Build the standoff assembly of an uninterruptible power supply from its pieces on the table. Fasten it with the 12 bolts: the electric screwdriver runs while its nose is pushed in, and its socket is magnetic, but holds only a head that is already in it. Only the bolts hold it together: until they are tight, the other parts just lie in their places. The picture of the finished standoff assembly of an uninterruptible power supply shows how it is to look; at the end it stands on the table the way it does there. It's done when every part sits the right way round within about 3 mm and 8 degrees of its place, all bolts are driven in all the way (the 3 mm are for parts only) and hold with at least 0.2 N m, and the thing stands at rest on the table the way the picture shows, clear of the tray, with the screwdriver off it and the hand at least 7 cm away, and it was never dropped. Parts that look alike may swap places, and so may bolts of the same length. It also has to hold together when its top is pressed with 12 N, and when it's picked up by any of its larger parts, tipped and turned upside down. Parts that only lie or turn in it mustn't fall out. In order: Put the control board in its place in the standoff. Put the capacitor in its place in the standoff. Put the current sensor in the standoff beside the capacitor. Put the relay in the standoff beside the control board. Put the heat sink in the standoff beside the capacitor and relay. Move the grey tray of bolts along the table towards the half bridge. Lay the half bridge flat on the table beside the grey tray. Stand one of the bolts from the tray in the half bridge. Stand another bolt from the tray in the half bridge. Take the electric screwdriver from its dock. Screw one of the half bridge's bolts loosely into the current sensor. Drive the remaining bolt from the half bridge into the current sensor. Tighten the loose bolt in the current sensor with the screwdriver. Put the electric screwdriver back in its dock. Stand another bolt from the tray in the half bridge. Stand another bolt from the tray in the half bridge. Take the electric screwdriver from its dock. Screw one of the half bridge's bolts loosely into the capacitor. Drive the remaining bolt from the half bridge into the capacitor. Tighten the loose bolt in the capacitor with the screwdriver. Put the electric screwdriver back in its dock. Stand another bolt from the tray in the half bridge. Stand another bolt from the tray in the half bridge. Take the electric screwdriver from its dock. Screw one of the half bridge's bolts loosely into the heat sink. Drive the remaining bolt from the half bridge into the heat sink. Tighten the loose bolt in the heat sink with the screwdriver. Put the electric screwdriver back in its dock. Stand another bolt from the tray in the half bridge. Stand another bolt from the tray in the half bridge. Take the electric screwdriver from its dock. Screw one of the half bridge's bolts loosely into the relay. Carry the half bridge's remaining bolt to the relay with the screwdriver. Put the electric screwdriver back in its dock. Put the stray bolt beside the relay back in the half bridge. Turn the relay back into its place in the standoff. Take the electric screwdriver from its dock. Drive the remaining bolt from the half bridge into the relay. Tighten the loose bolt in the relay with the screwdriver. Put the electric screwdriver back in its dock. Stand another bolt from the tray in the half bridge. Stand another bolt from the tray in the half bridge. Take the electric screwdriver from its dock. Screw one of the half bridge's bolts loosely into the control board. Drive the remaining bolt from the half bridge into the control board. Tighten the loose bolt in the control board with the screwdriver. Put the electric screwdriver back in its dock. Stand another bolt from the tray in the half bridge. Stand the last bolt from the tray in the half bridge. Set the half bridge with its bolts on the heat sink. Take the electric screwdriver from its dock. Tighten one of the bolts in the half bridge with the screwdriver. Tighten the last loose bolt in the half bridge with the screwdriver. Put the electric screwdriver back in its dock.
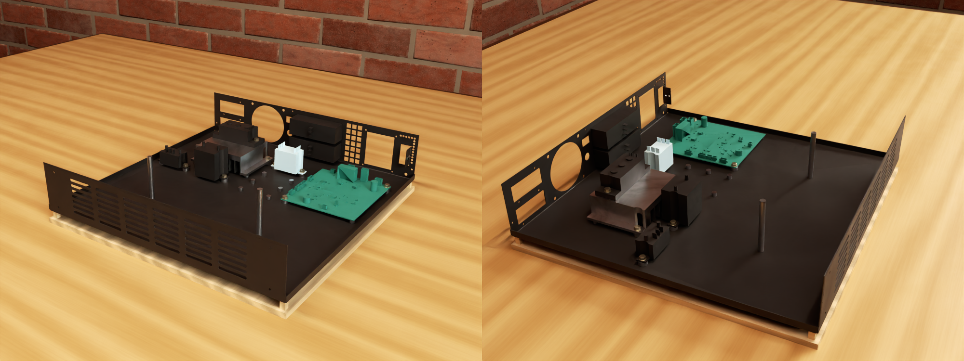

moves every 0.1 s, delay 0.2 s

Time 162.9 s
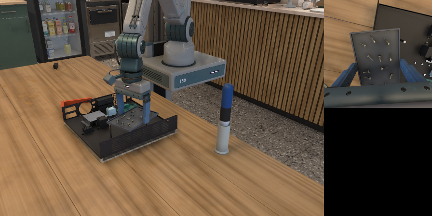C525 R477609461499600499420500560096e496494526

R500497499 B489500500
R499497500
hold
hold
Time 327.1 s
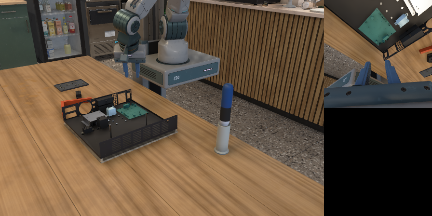C525 R470594520502592540400500506031e522485539

R457513537507511499500
R458514537507511499500e465524479
R459514537507512499500
R459514537506512499496
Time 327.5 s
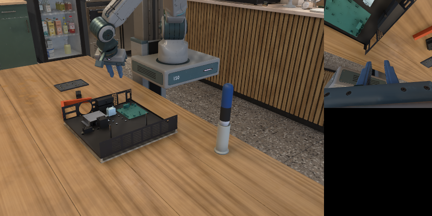C525 R455599533509588546402500520027e510491532

R459515537506512498500
R459515537506511498500
R459515537506511497500
R459514537506511497497
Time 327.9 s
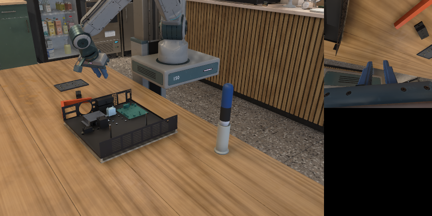C525 R438605549520583552407499536023e492502525

R459514537506512497507e449536504
R458514536506512497500
R459515536505511497500
R460516537505511497496
